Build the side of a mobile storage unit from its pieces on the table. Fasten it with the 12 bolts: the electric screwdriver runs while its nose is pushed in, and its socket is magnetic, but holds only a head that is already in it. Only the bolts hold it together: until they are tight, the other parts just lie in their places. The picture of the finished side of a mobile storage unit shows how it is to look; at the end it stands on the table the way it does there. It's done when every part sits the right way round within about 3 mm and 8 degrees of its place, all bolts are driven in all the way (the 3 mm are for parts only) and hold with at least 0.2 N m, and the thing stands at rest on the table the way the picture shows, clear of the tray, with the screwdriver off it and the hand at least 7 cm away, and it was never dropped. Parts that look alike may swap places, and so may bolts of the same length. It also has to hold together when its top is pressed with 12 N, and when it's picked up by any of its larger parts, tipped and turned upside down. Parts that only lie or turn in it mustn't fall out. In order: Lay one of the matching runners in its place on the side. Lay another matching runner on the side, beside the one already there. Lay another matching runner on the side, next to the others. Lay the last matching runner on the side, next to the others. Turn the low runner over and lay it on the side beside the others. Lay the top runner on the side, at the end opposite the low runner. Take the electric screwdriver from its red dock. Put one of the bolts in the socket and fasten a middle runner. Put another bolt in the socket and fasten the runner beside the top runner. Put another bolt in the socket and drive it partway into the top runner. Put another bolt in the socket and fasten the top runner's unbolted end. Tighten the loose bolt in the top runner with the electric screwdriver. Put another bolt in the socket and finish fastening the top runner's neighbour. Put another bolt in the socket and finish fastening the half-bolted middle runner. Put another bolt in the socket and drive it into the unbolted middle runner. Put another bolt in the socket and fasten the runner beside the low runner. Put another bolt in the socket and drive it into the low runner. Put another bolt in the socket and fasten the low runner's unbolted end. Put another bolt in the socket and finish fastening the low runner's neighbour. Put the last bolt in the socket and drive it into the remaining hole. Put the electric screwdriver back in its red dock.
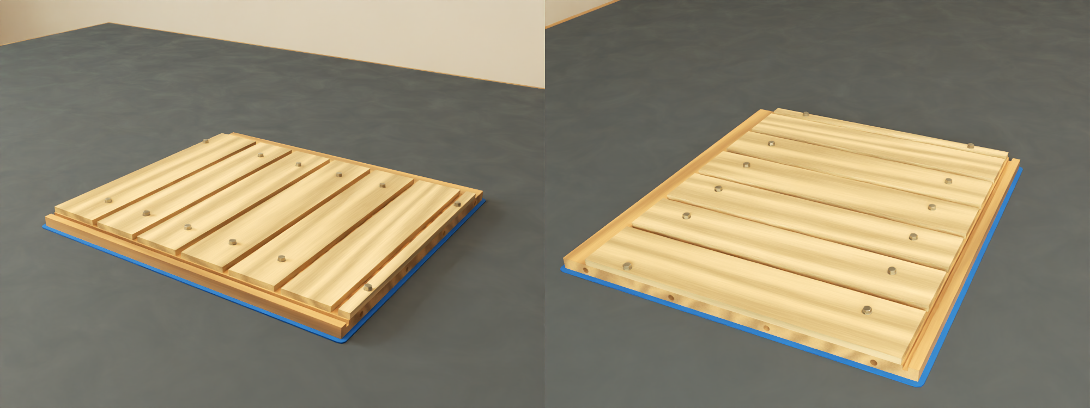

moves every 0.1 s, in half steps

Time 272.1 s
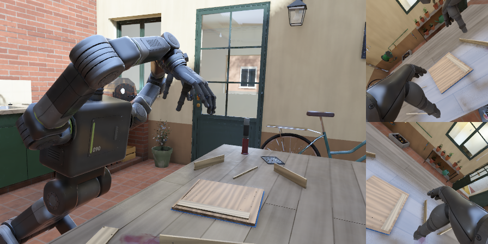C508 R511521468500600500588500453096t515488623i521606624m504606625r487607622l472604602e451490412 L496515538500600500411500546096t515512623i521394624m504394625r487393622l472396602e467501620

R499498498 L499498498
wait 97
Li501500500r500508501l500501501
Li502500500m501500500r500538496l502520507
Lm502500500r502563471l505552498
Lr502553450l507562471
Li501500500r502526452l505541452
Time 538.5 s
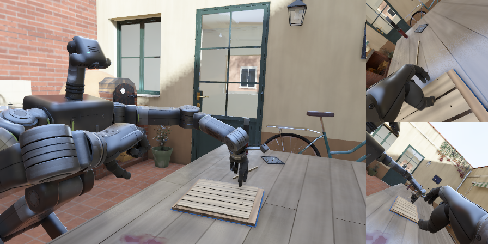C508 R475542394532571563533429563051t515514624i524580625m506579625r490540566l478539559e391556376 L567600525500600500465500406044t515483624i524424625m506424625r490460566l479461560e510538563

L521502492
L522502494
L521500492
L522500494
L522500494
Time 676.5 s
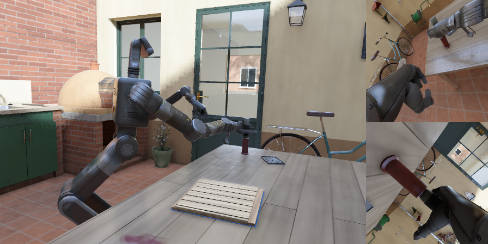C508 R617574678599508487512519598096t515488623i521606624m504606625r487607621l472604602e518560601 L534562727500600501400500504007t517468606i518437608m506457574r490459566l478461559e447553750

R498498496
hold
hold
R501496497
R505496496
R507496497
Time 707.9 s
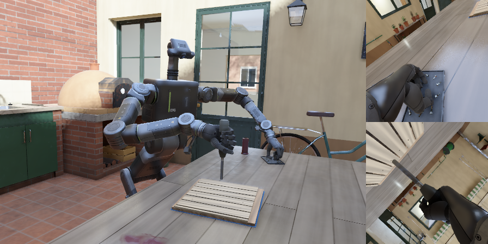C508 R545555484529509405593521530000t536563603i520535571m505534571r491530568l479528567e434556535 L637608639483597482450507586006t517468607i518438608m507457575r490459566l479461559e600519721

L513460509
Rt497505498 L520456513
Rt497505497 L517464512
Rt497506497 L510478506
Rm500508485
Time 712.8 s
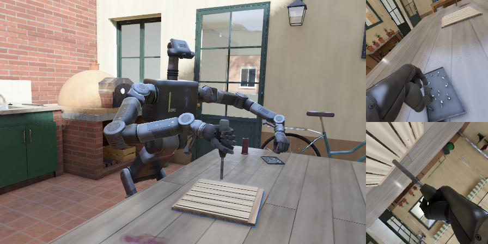C508 R545555484529509405593521530000t535564603i519535571m505534571r491530568l479528567e434556535 L643600643477597491489507599000t518463604i519443606m507457572r490459564l479461557e601527719

L520504532500564500500t499504502
Rt497507496l498512479 L525506539500564500500l500500501
Rm500508485 L524508540501558502500
Rt497507495 L512504525503536501500
hold
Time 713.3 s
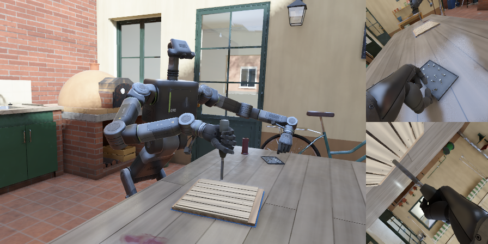C508 R545555484529509405593521530000t535564602i519535571m506534571r491530568l479528567e434556535 L649603652475597503538508592004t517467606i518439608m507457574r490459566l479461560e606542703

Rt497508495 L495496504502502499500
hold
L498498501
hold
hold
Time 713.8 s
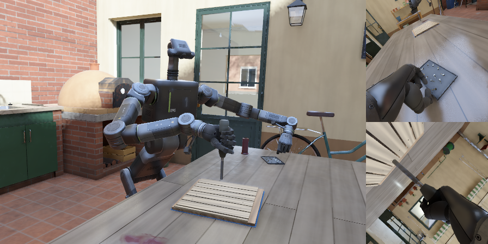C508 R545555484529509405593521530000t535565602i519535571m506534571r491530568l479528567e434556535 L649603652475597503538507592004t517467606i518439608m507457574r490459566l479461560e606542702

L498496501
hold
Rt498508495
hold
hold
hold
Rt497509495i502511486
hold
hold
Rt497509494
Rr498513482
hold
hold
Rt497509493r498512481
hold
hold
Rt498509494
hold
hold
hold
hold
Rt498508495m499508485r499512481
hold
Ri502511486
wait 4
Rt498508495
hold
hold
hold
Rm500508485
hold
hold
Rr498512480 L496498502500498500500
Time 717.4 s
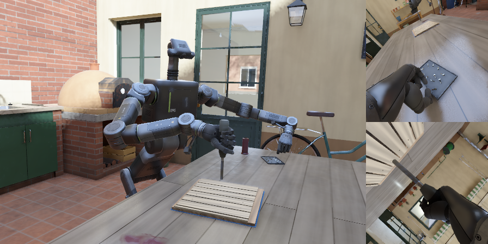C508 R545555484529509405593521530000t536565601i520535571m506534571r491530568l480528567e434556535 L649602652475597503538507592004t517467606i518439608m507457574r490459566l479461560e606542702

L494504501500488500500
L491510500500476500500
Rt498508495 L487512502500470500500
L487514502500470500500
L489518501500480500500
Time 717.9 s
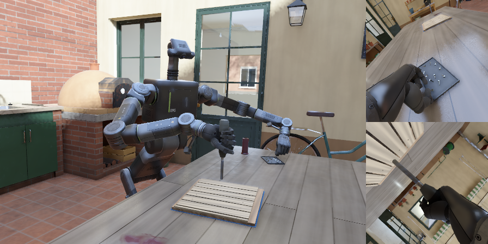C508 R545555484529509405593521530000t536565602i520535571m506534571r491530568l480528567e434556535 L647606652474597498520507598004t517467606i518439608m507457574r490459566l479461560e603540711

L494522501
L497514499
hold
Rr499512480
hold
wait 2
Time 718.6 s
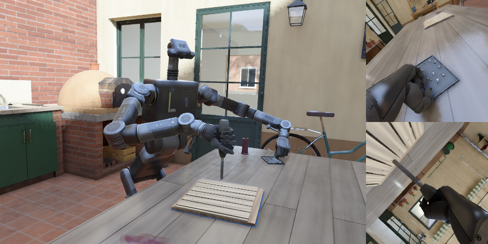C508 R545555484529509405593521530000t536565602i520535571m506534571r491530568l480528567e434556535 L646609652474597497516507598004t517467606i518439608m507457574r490459566l479461560e602541711

L496500502
L496502502
L496504500
L497504499
L497506499
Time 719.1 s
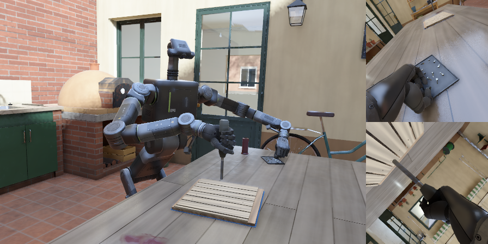C508 R545555484529509405593521530000t536565602i520535571m506534571r491530568l480528567e434556535 L646610652474597497516507598004t518467606i518439608m507457574r490459566l479461560e602541711

L498496501
L496496502
Rt498508494
hold
Rm499508485
Rt498508495
Lt500496500i500504500
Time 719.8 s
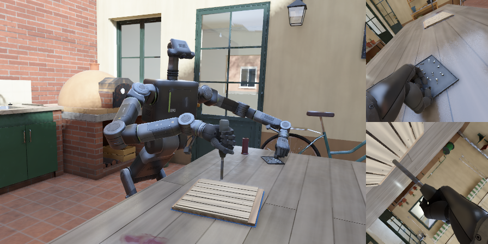C508 R545555484529509405593521530000t536566601i520535571m505534571r491530568l480528567e434556535 L646610652474597498517507598004t517467606i518439608m507457574r490459566l479461560e602541711

L498500501499500498500t500495500i500505500
Li501505500
Rt498508496 Li501505500
L497500499i501505500
Lt500498500i500505500
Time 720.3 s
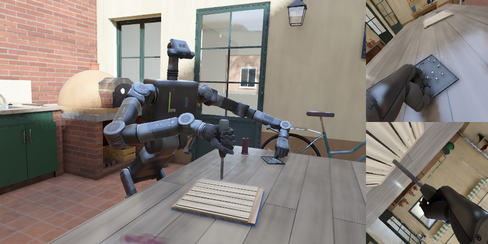C508 R545555484529509405593521530000t537565602i520535571m505534571r491530568l480528567e434556535 L646610652475597497516507598000t518462606i519447608m507457574r490459566l479461560e602541711

Rr498512480 Lt500498500
Lt500496500
Lt500495500
Lt500497498i501504497l500500499
Lt501493495i502509494m500500497r500500497l500500498
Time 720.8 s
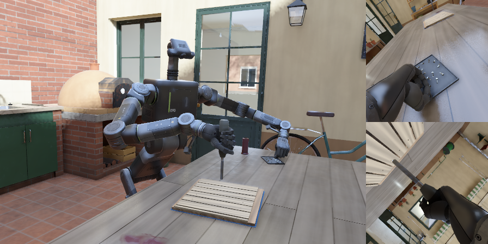C508 R545555484529509405593521530000t537565602i520535571m505534571r491530568l480528567e434556535 L646610652475597497516507598000t518461607i519448609m507457574r490459566l479461559e602541711

Lt501489492i503513490l501500497
Rt497508494 Lm500500497r500500497
Lm500500497r500500497l501499498
Ri501511486 Lm500500497l500500498
Rl498512480 Lm500500497r500500497l500500498
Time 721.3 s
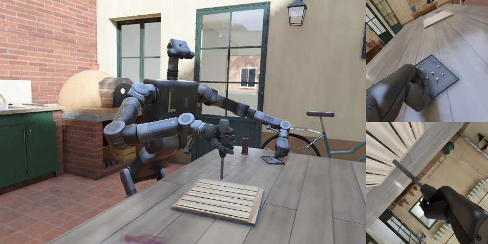C508 R545555484529509405593521530000t536566601i520535571m505534571r491530568l480528567e434556535 L646610652475597497517507598000t518461606i519449608m507457569r490459561l479460556e602541711

Lm500500497l500500498
Lm500500497r500499497l500499498
Rt498507496 Li503512492m500500497l500499498
Lr500499497l500499498
Lm500499498r500499498l500499498
hold
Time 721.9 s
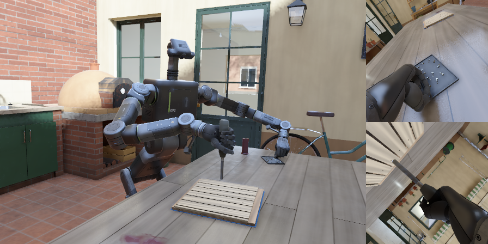C508 R545555484529509405593521530000t536565602i519535571m505534571r491530568l479528567e434556535 L646610652475597497516507598000t518461606i519449608m507456564r490458557l479459552e602541711

Lr500499499
R500494504 L497492499m500499499
R508488512504500500500m500508486 L496476500
R517488521513502498500 L490464489502496504500
R526496532523504498500i502511486 L481466469507488510500
